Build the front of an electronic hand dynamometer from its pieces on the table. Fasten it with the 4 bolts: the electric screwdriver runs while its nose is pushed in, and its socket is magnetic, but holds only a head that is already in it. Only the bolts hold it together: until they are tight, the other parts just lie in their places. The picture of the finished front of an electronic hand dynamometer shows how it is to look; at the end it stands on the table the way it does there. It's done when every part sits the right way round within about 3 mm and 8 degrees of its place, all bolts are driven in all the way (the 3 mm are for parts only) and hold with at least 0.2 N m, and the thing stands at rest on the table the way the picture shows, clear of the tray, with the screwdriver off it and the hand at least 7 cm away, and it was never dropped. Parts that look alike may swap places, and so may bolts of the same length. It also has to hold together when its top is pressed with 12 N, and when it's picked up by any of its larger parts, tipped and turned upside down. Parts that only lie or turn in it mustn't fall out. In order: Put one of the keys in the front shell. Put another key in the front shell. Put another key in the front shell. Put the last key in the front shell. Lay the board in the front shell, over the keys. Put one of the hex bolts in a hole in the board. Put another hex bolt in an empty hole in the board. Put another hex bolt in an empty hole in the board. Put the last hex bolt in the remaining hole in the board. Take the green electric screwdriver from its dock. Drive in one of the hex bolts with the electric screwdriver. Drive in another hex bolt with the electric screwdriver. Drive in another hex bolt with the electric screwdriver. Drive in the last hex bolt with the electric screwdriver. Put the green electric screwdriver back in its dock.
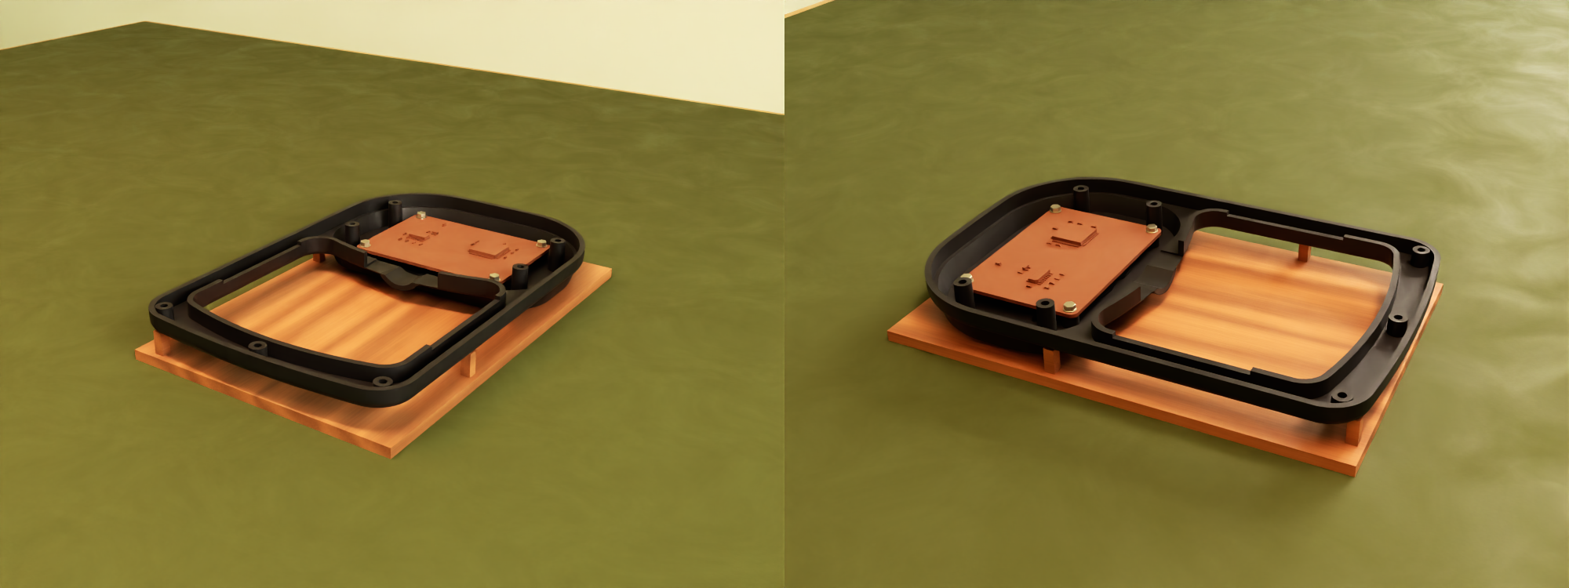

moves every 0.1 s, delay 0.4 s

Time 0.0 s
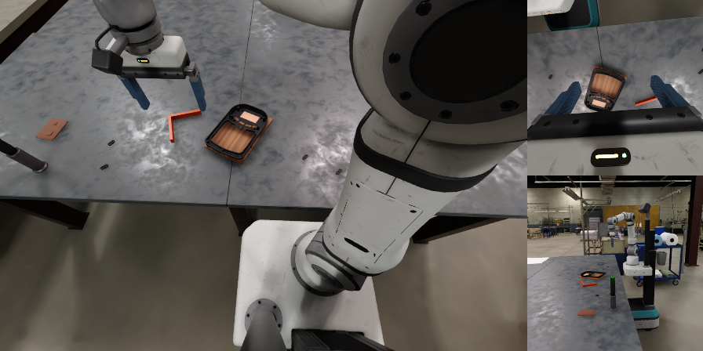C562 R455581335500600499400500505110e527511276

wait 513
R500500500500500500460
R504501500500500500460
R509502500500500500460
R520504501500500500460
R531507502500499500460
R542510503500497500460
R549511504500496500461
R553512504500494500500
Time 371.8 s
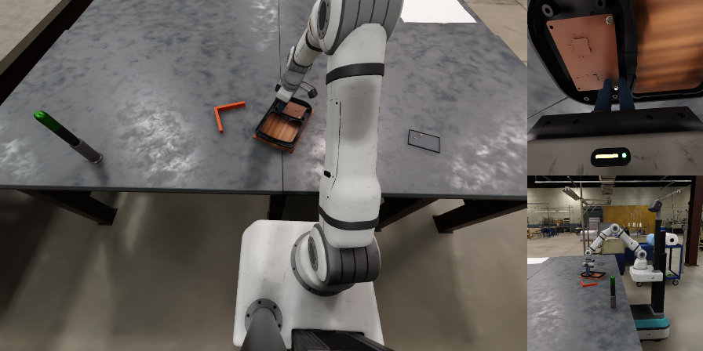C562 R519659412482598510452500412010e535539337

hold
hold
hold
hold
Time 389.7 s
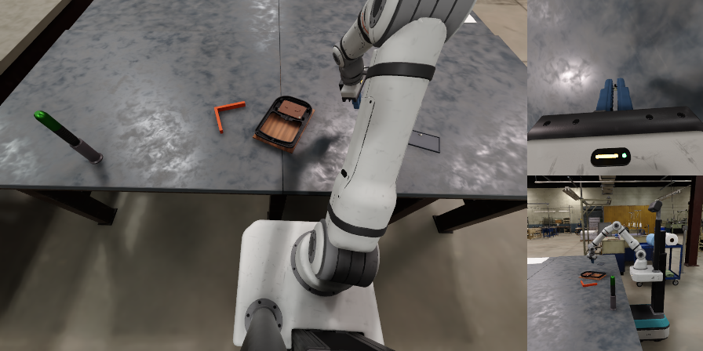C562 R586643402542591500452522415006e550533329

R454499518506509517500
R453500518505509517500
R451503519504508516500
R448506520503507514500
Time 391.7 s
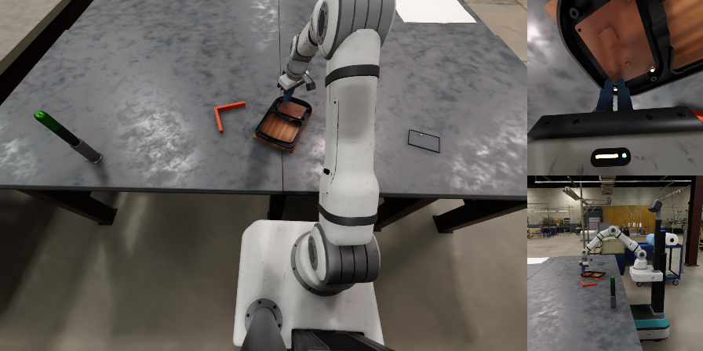C562 R526657425489598514422500437006e537544341

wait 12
R500501499
hold
R501502500
hold
R500501500
R500501500
hold
R500501500
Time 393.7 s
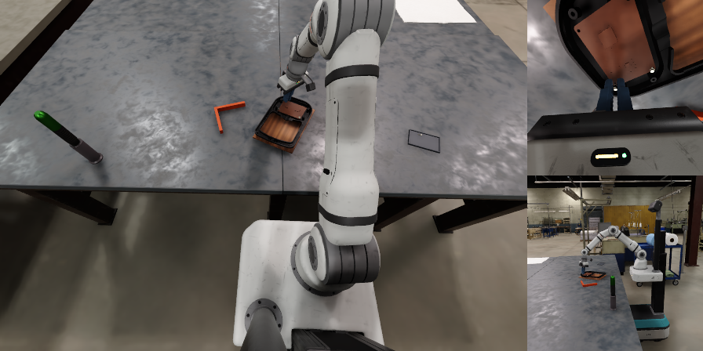C562 R526657425489598514422500437006e537545342

R500501499
R500502499
hold
R499501500
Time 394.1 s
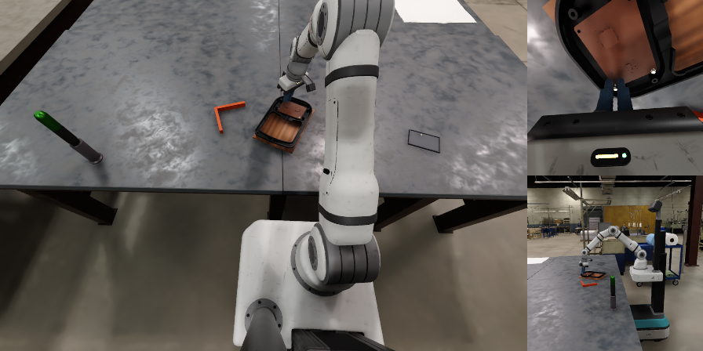C562 R526658425489598514422500437006e537545342

hold
hold
hold
R500500499
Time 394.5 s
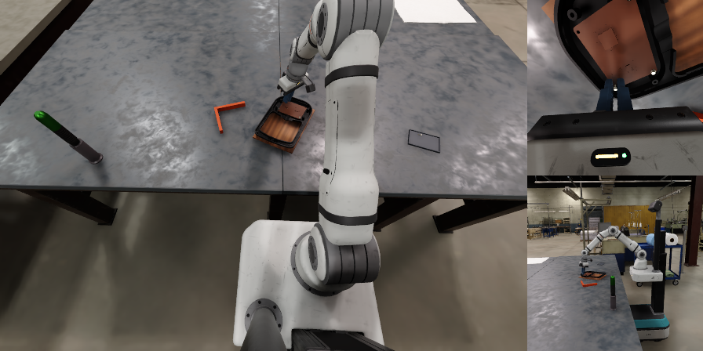C562 R526658425489598514422500437006e537545342

hold
hold
hold
hold
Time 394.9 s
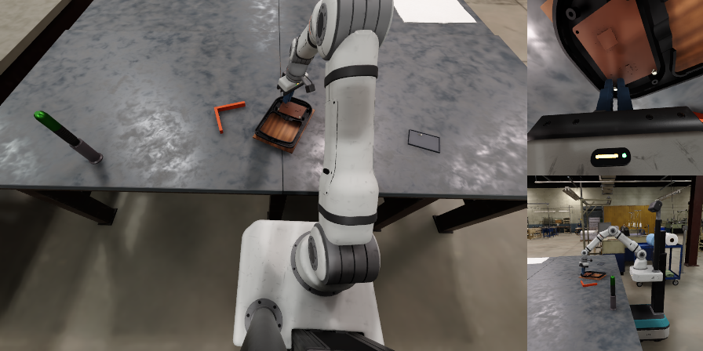C562 R526658425489598514422500437006e537545342

hold
hold
hold
hold
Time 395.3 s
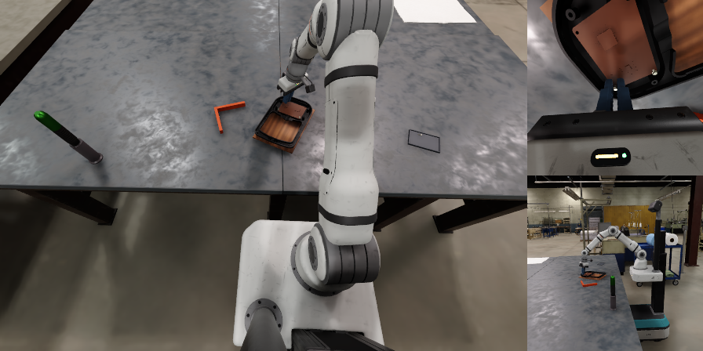C562 R526659425489598514422500437006e537545342

hold
hold
hold
hold
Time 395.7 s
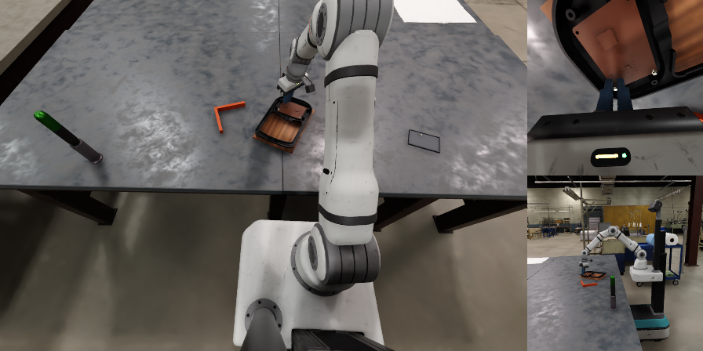C562 R526659425489598514422500437006e537545342

hold
R500499500500500500515
R500499500500500500504
hold
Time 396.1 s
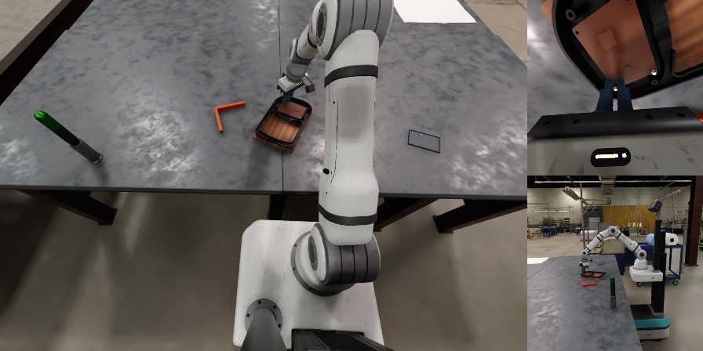C562 R526659425489598514422500437006e537545342

R500500500
hold
hold
hold
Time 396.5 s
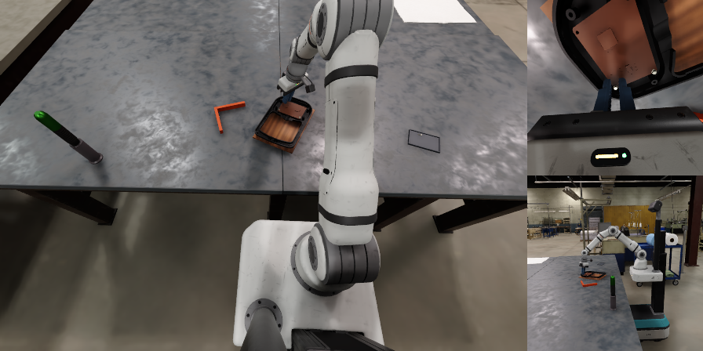C562 R526658425489598514422500437014e537545342

hold
hold
hold
hold
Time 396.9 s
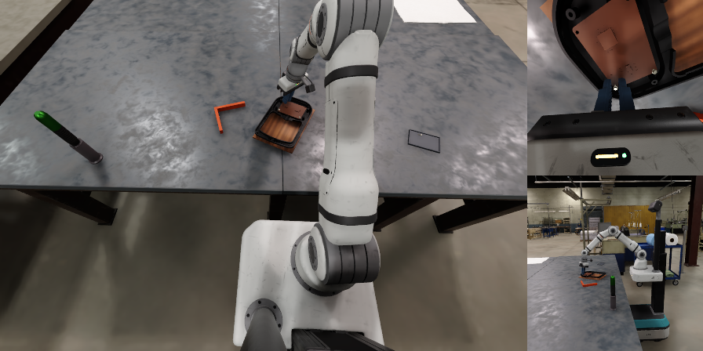C562 R526658425489598514422500437010e537545342

hold
hold
hold
hold
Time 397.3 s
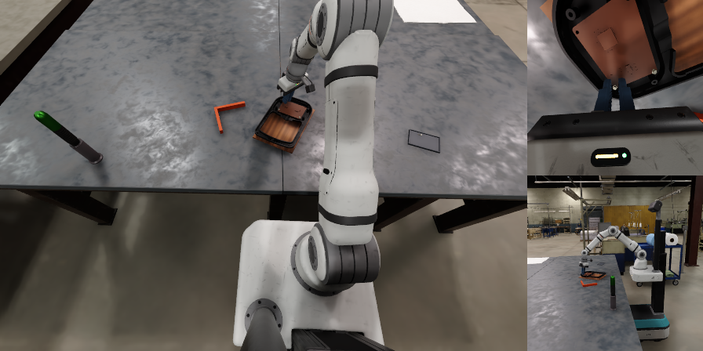C562 R526658425489598514422500437010e537545342

hold
hold
hold
hold
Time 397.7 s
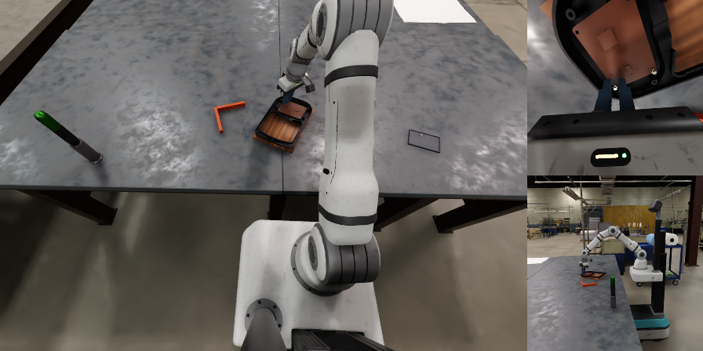C562 R526658425489598514422500437010e537545342

hold
hold
hold
hold
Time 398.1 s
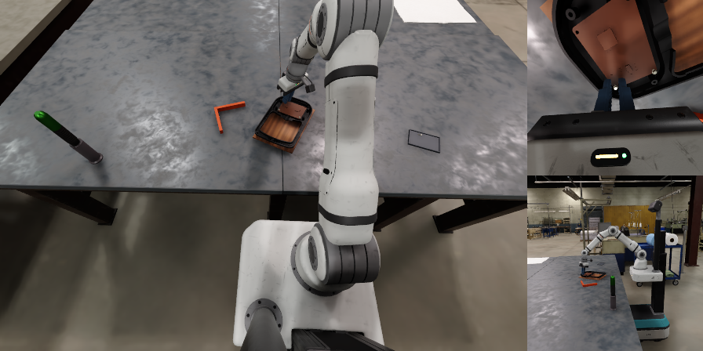C562 R526658425489598514422500437010e537545342

hold
hold
hold
hold
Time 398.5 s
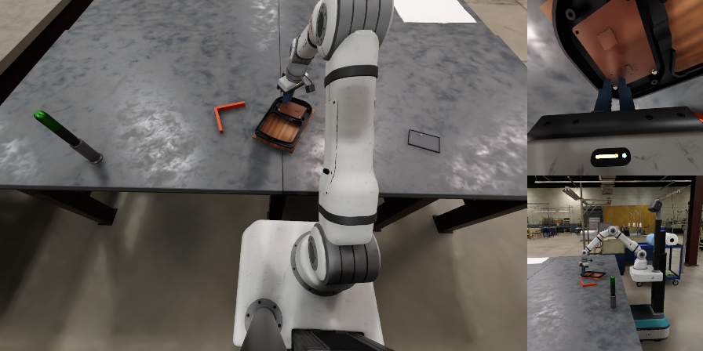C562 R526658425489598514422500437010e537545342

hold
hold
hold
hold
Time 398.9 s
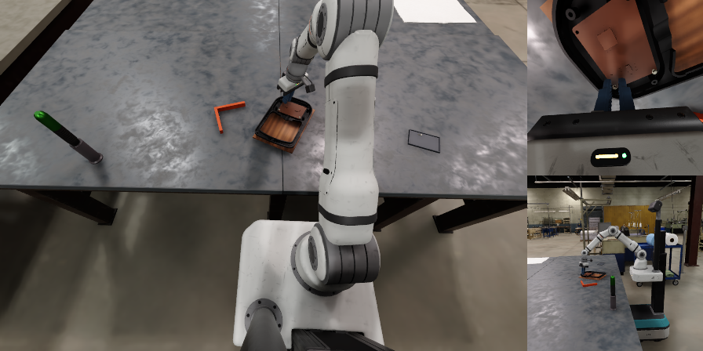C562 R526658425489598514422500437010e537545342

hold
hold
hold
hold
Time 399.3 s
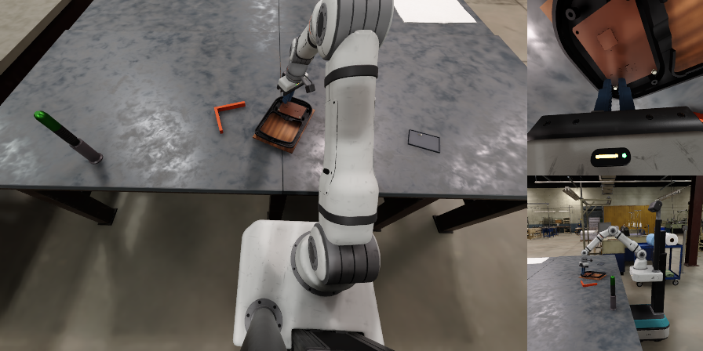C562 R526658425489598514422500437010e537545342

hold
hold
hold
hold
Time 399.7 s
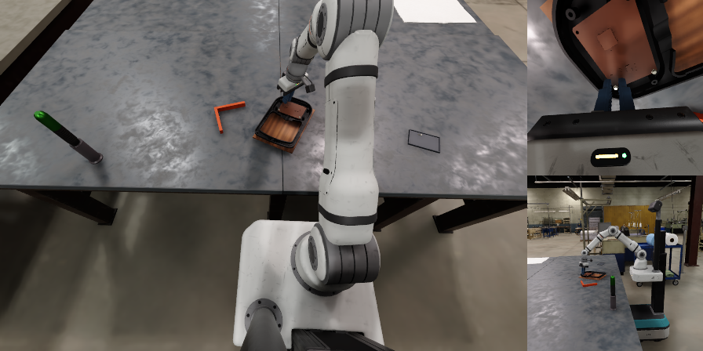C562 R526658425489598514422500437010e537545342

hold
hold
hold
hold
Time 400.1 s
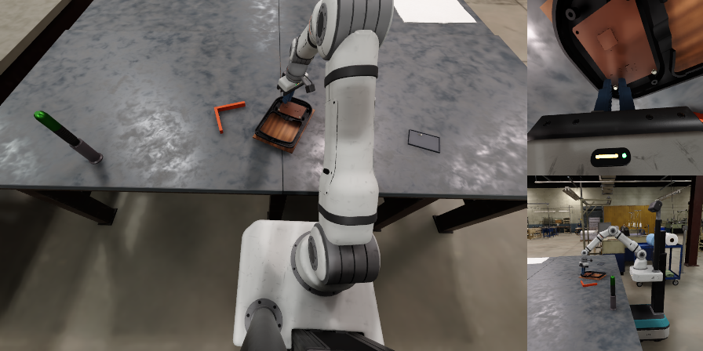C562 R526658425489598514422500437010e537545342

hold
hold
hold
hold
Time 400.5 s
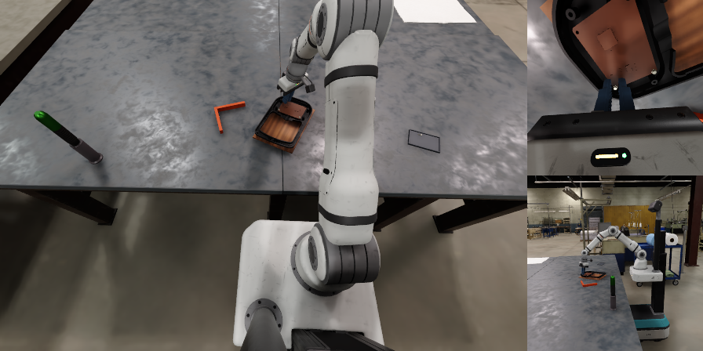C562 R526658425489598514422500437010e537545342

hold
hold
hold
hold
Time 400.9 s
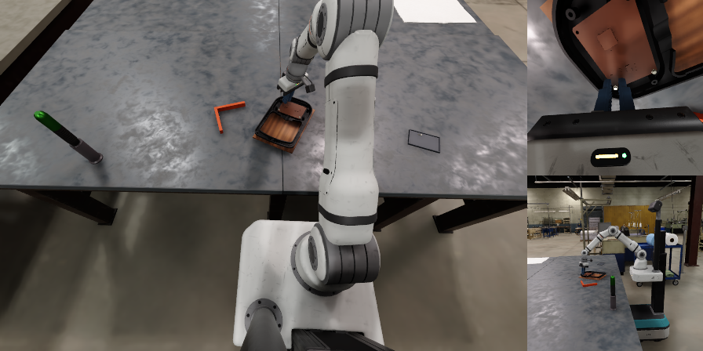C562 R526658425489598514422500437010e537545342

hold
hold
hold
hold
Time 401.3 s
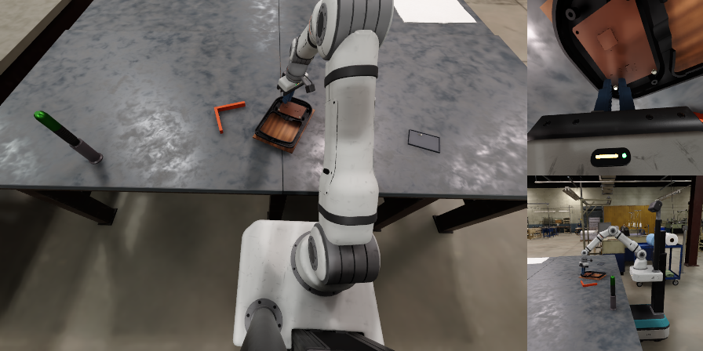C562 R526658425489598514422500437010e537545342

hold
hold
hold
hold
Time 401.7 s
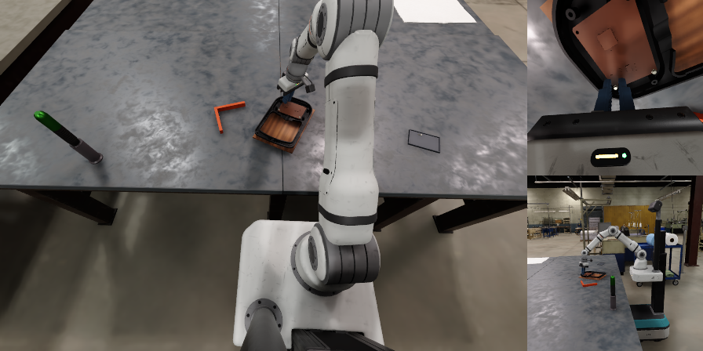C562 R526658425489598514422500437010e537545342

hold
hold
R500499500
R500495500
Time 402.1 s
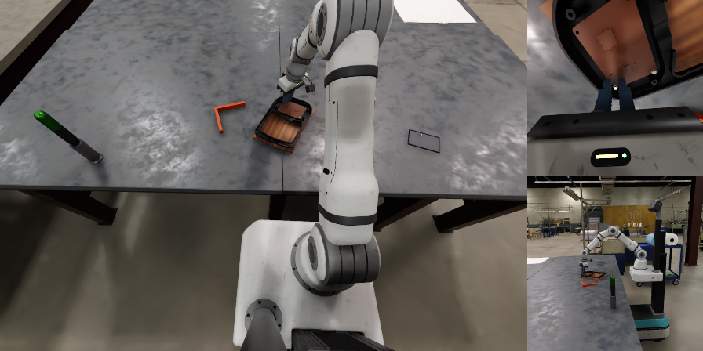C562 R526658425489598514422500437010e537545342

R501489499
R506479498
R513473495500501500500
R527474491500504500500
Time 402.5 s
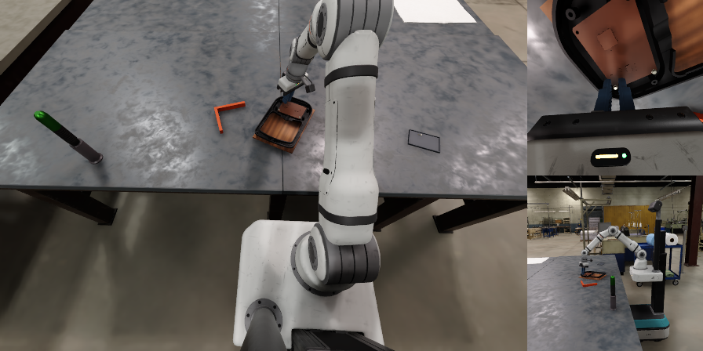C562 R526658425489598514422500437010e537545342

R540479487499506500508
R548485485498509501500
R551491483497512501500
R552495483496514500500
